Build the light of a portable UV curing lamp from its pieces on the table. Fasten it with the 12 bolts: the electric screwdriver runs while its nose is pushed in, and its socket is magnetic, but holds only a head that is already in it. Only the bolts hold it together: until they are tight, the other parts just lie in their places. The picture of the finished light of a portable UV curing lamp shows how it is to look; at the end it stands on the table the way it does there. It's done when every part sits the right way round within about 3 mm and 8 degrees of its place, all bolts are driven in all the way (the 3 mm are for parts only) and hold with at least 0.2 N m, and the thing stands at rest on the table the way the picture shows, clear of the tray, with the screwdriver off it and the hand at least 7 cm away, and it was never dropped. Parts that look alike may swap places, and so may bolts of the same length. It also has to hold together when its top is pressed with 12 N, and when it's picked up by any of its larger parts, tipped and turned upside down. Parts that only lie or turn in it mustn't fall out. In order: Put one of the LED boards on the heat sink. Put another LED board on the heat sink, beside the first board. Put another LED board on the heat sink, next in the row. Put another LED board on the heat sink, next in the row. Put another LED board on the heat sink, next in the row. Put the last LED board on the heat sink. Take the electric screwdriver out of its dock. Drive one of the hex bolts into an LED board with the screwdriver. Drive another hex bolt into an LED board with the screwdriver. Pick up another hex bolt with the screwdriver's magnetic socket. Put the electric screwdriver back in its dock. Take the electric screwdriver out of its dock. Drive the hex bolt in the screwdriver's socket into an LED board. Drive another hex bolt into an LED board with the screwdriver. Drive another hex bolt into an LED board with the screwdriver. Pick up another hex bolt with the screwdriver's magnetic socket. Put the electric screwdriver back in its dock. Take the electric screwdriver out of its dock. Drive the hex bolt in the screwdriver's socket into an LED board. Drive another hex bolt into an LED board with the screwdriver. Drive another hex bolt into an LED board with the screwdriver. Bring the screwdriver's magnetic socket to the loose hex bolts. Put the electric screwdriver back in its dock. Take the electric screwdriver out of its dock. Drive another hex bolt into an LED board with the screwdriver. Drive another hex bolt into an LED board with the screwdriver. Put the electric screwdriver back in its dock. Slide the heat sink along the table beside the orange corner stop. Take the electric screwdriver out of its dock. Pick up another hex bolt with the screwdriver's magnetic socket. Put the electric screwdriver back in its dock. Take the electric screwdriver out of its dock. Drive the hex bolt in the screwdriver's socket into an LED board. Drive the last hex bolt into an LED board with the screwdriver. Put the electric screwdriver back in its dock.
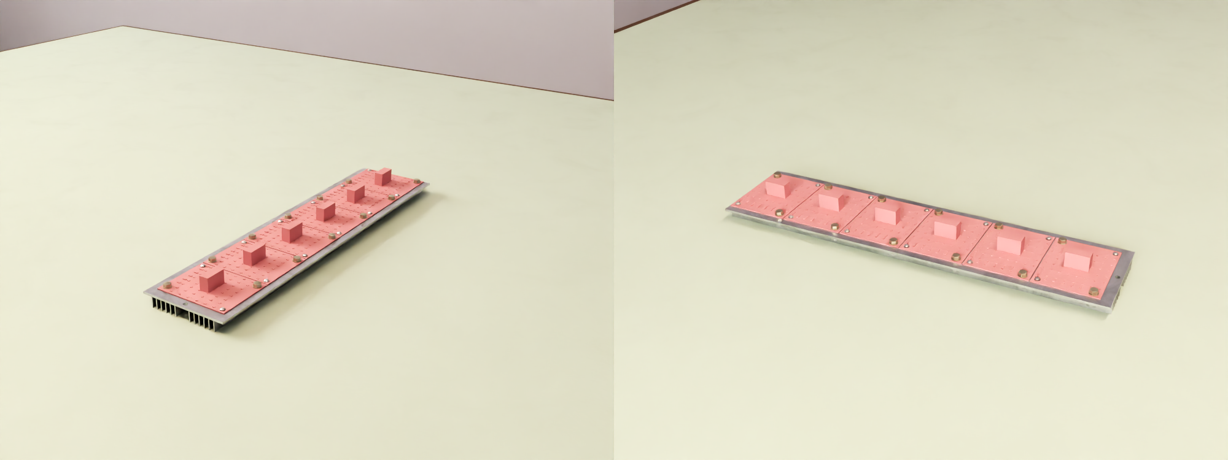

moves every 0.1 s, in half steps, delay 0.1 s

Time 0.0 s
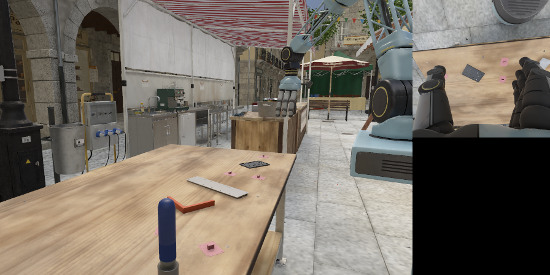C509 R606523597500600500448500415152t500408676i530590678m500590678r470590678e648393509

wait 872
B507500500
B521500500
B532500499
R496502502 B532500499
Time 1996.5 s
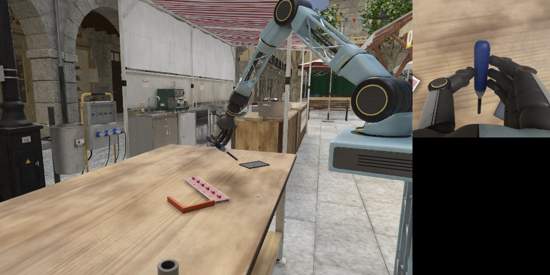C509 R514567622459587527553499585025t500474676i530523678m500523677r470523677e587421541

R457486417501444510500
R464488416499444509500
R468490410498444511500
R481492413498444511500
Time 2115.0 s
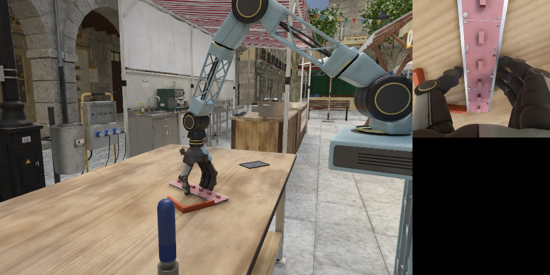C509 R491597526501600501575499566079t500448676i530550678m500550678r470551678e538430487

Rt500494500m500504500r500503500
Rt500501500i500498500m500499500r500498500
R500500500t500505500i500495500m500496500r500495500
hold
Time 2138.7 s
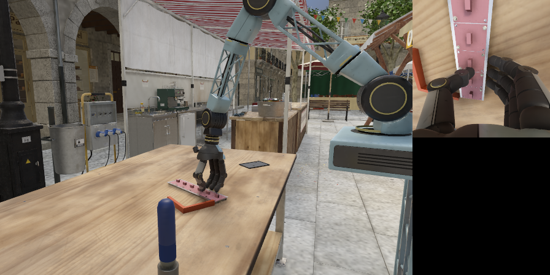C509 R502594524491599492574512566028t500473675i530524678m500524678r470524678e549422500

R492500509
R493500507
R494500506
hold
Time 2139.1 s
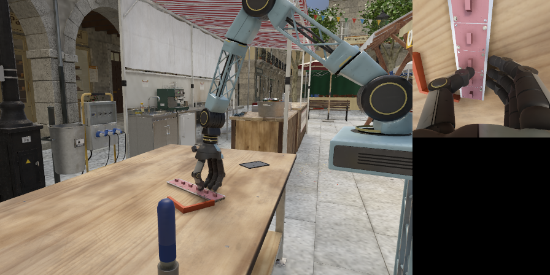C509 R500594526491599492574512566028t500473676i530524678m500524678r470524678e548423500

hold
hold
hold
hold
Rt500500499
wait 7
Rt500500501
hold
hold
hold
R500500500
Rt500499500
hold
hold
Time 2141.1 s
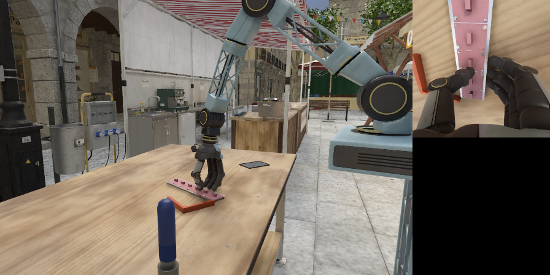C509 R500594526491599492574512566028t500473676i530524678m500524678r470524678e548423500

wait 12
Rt500500499
hold
hold
hold
hold
hold
Rt500499501
hold
hold
hold
hold
hold
hold
hold
hold
hold
Rt500500501
hold
hold
hold
hold
Rt500500499
hold
hold
hold
hold
hold
hold
hold
Rt500499500
hold
hold
hold
hold
Rt500500501
hold
hold
hold
hold
hold
hold
hold
hold
Rt500500499
hold
hold
Rt500499500
hold
hold
hold
hold
hold
hold
hold
R501500498499500502500
R502500497498500503500
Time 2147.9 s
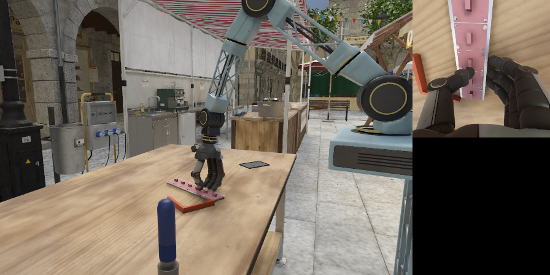C509 R500594526491599492574512566028t500473676i530524678m500524678r470524678e548423500

R504502498495500504500
R504502498495500504500
R501502496
R497502493498502503500t500501500
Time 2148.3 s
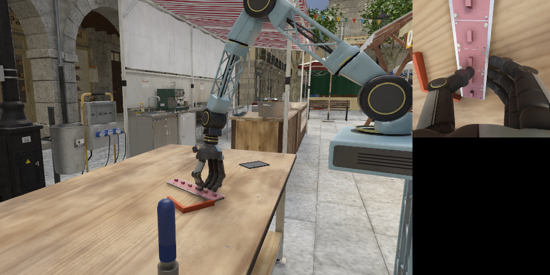C509 R500595525488599489574516566028t500473676i530524678m500524678r470524678e550423504

R492502490499506502500
R490500489500508500500
R485500483500510500500
R483502482500512500500
